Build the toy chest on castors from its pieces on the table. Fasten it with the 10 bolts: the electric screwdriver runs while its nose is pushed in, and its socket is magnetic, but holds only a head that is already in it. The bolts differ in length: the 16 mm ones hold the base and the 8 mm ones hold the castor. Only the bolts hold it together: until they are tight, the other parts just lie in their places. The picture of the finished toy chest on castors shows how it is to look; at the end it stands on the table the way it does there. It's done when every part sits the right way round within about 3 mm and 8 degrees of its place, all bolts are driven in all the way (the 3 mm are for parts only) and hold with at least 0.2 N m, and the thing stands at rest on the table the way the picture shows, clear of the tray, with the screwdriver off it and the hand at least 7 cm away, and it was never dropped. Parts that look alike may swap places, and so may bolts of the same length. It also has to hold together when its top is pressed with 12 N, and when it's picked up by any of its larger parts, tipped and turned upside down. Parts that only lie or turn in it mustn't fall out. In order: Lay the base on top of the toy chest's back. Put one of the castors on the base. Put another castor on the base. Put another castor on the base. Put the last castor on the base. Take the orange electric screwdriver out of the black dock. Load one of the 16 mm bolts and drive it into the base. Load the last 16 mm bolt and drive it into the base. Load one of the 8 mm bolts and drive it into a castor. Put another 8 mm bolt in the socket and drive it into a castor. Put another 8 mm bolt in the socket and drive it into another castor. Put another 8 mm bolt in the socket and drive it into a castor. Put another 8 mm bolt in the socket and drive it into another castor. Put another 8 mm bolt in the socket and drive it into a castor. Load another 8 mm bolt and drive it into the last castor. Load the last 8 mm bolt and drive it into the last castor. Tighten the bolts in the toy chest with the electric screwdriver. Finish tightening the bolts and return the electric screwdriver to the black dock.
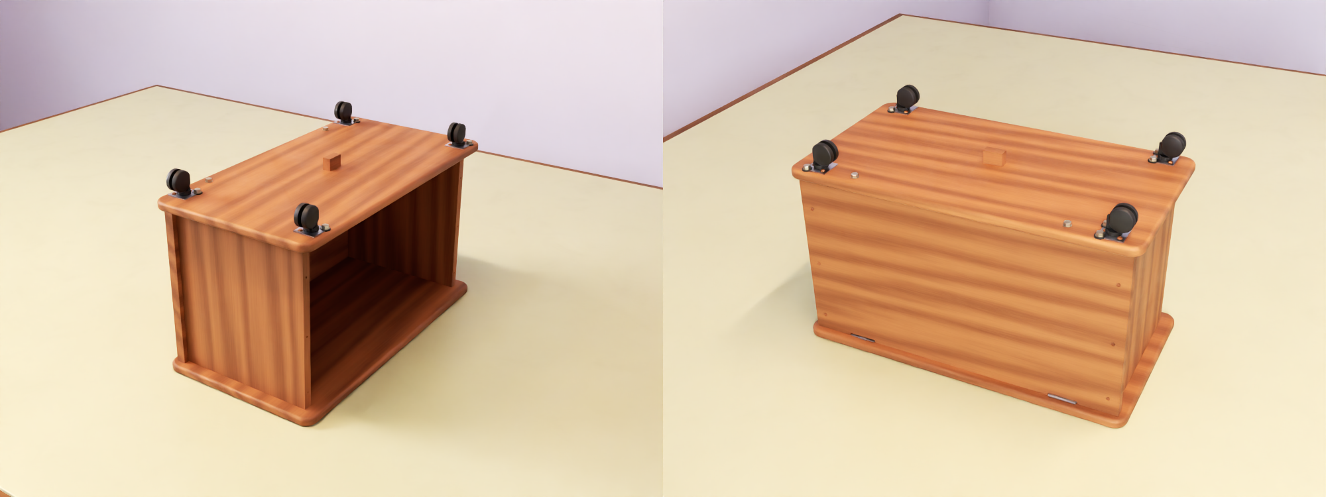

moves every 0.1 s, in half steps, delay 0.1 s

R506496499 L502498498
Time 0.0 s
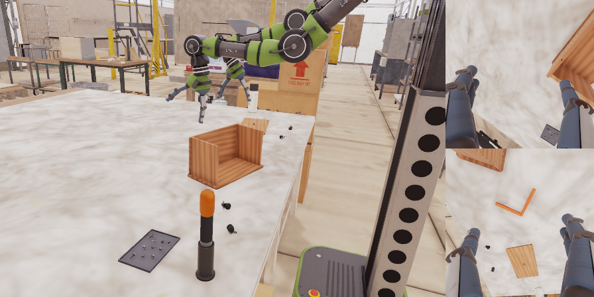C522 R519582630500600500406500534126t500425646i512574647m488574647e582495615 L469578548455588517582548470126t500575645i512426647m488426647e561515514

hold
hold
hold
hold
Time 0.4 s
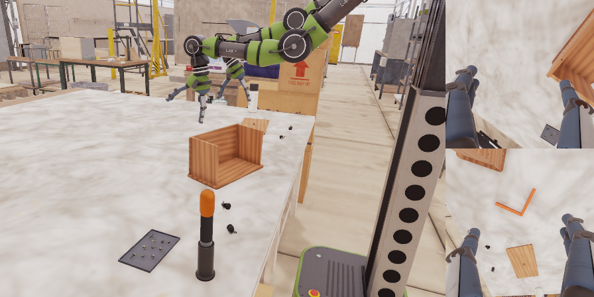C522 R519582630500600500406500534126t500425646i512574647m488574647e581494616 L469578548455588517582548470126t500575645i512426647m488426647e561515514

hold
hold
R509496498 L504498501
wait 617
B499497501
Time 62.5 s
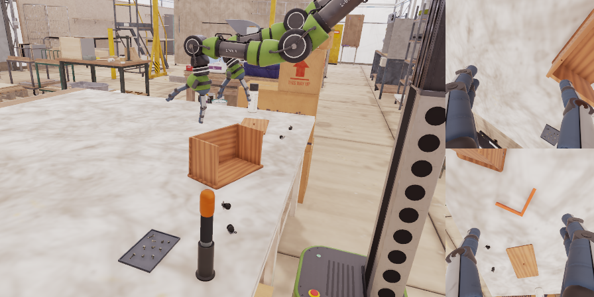C522 R519582630500600500406500534126t500425646i512574647m488574647e581495615 L469578548455588517582548470126t500575645i512426647m488426647e561515514

B498489505
B497478509
B496467514
B494457517
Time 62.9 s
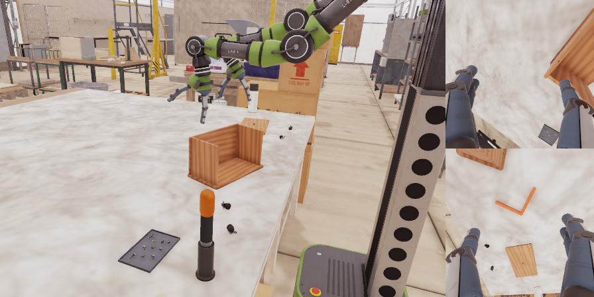C522 R520582631501600501405500533126t500425646i512574647m488574647e583495618 L472578549455588517583548472126t500575645i512426647m488426647e564515516

B493449521
B492443523
B492438525
B491435527
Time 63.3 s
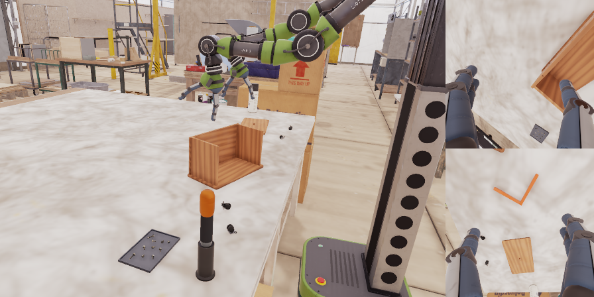C522 R525582644500600500404500527126t500425646i512574647m488574647e588495632 L482578558454588513585548476126t500575645i512426647m488426647e575516529

B492434528
B492434527
B492436526
B492441525
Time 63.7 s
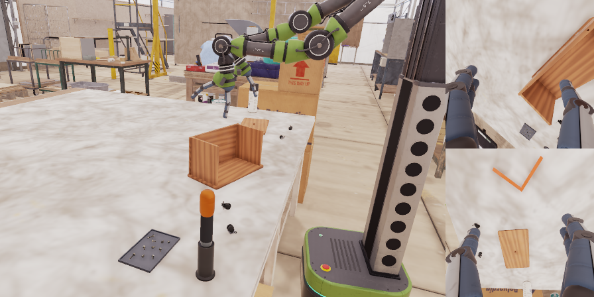C522 R529582657500600500402500519126t500425646i512574647m488574647e592495651 L493578569453588510586548483126t500575645i512426647m488426647e588515548

B493447522
B493454519
B494462515
B496472512
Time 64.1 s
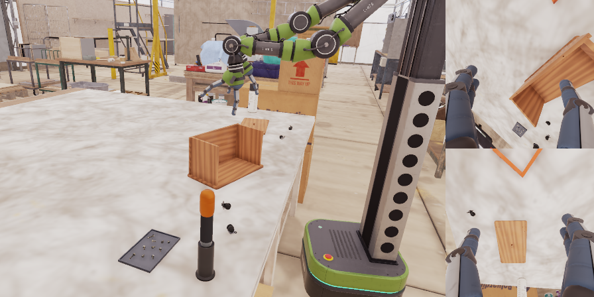C522 R532582669500600500401500513126t500425646i512574647m488574647e596495667 L502578578453588506587548489126t500575645i512426647m488426647e598515563

B498483507
B499493503
B497493503
B494485507
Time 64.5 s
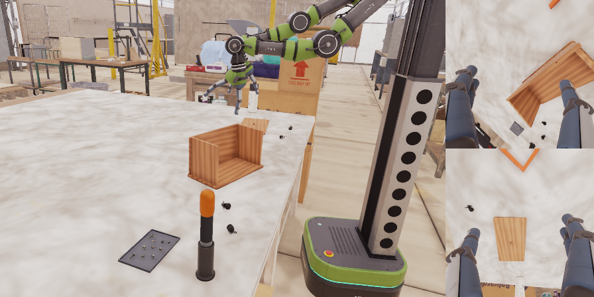C522 R533582672500600500401500511126t500425646i512574647m488574647e597495673 L504578581453588506587548490126t500575645i512426647m488426647e601515569

B489473512
B486463516
B482453520
B480446523
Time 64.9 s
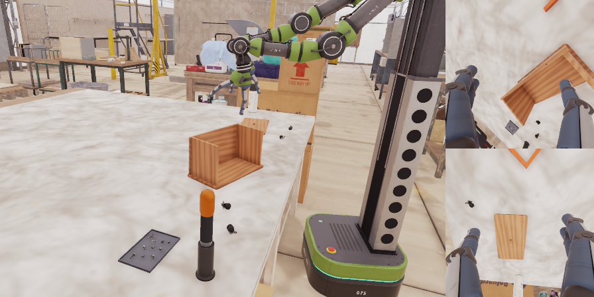C522 R536582676500600501400500507126t500425646i512574647m488574647e600496679 L511578584452588504588548494126t500575645i512426647m488426647e608516576

B478440526
B477437527
B477436528
B477437528
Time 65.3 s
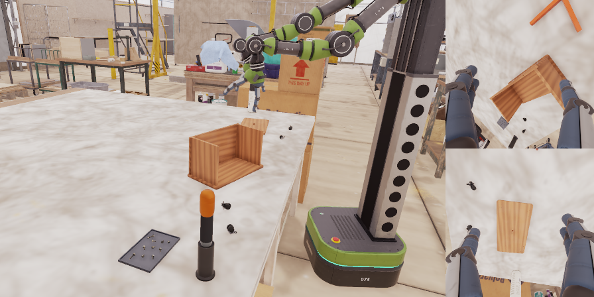C522 R544582690500600500400500500126t500425646i512574647m488574647e607495696 L526578596452588500588548500126t500575645i512426647m488426647e622515594

B478439527
B479444524
B481450521
B484458518
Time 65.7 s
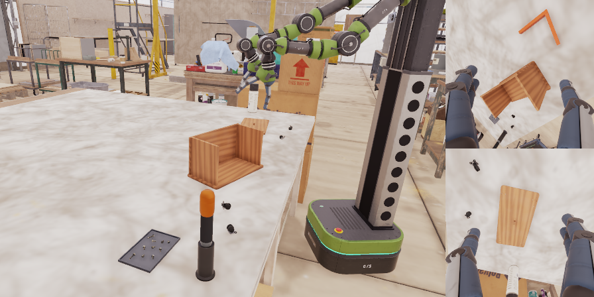C522 R551582703500600500400500492126t500425646i512574647m488574647e612495713 L540578608452588497588548507126t500575645i512426647m488426647e636515613

B488467515
B492478510
B496489505
hold
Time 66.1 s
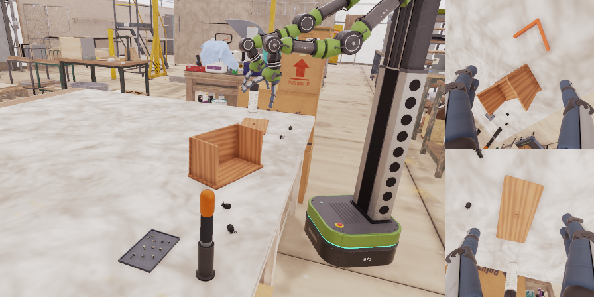C522 R553582710500600500401500488126t500425646i512574647m488574647e615495724 L546578614452588495587548510126t500575645i512426647m488426647e643515624

hold
hold
hold
hold
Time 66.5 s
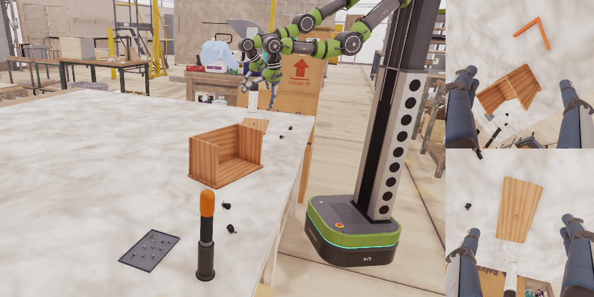C522 R553582708500600501401500488126t500425646i512574647m488574647e615495724 L546578613453588495587548511126t500575645i512426647m488426647e643515625

hold
hold
hold
hold
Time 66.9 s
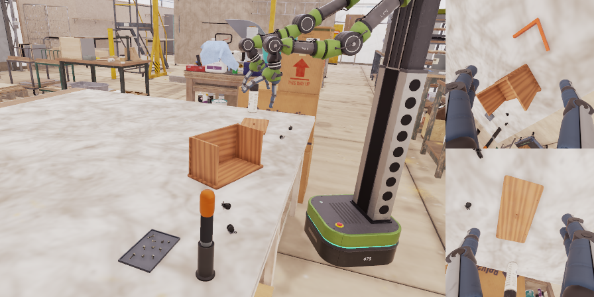C522 R553582709500600500401500488126t500425646i512574647m488574647e615495724 L546578614452588495587548510126t500575645i512426647m488426647e643515625

hold
hold
hold
hold
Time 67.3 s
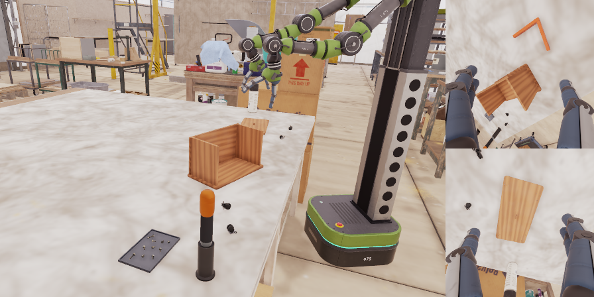C522 R553582709500600500401500488126t500425646i512574647m488574647e615495724 L546578613453588495587548510126t500575645i512426647m488426647e643515625

hold
hold
Rt500501500i500499500m500499500
R507498503500494500500t500503501i500498501m500498501
R507500505498486500500t500507503i500495502m500495502
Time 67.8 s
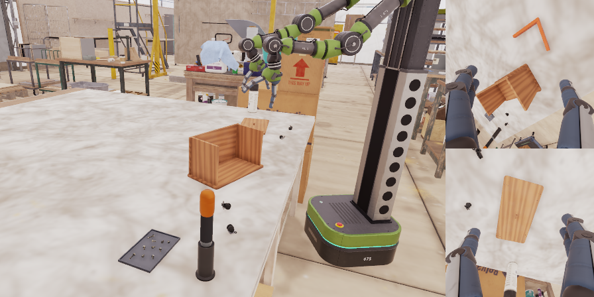C522 R553582709500600500401500488126t500426646i512573647m488573647e615495724 L546578613453588495587548510126t500575645i512426647m488426647e643515625

R509504508496468501500t500513504i500490503m500490503
R510508512496448501500t500519505i500485504m500485504
R513514517494430501500t500516503i500487503m500487503
R510516520494416501500t500514502i500489502m500489502
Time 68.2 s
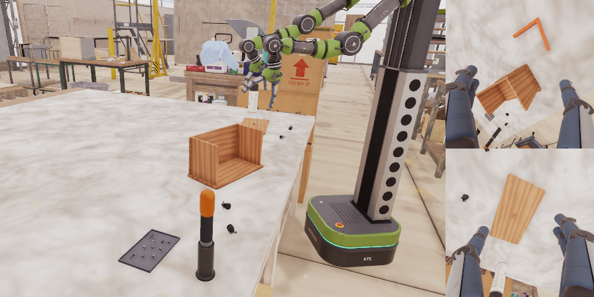C522 R553583710500600498405500468102t500442651i512561650m488561650e616496724 L546578613453588495587548510126t500575645i512426647m488426647e643515625

R510518522492410500500t500507500i500494500m500494500
R510518522492408500500t500507499i500494500m500494500
R508520520492406500500t500502498i500498499m500498499
R511520518494406501500t500505498i500495499m500495499
